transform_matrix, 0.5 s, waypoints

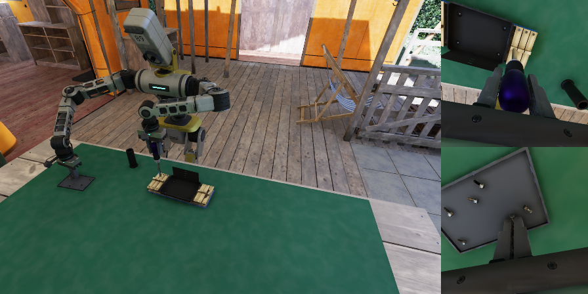R 489 -337 15, 0 0 -100, -7 -100 0, 2. L 407 124 226, -1 0 -100, 4 -100 0, 35. Base. Camera 1111 639 852, -78 -23 -59, -30 95 2
right matrix: 0.998 -0.070 0.000 0.489 -0.070 -0.998 0.000 -0.337 0.000 0.000 -1.000 0.015; gripper: 0.002
left matrix: 0.999 0.039 -0.005 0.407 0.039 -0.999 0.003 0.124 -0.005 -0.003 -1.000 0.226; gripper: 0.035
base: 0.000 0.000 0.000

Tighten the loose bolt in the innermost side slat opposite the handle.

right matrix: 0.998 -0.067 -0.001 0.489 -0.067 -0.998 0.004 -0.337 -0.001 -0.003 -1.000 0.014; gripper: 0.000
left matrix: 0.999 0.037 0.000 0.452 0.037 -0.999 0.003 0.122 0.000 -0.003 -1.000 0.197; gripper: 0.000
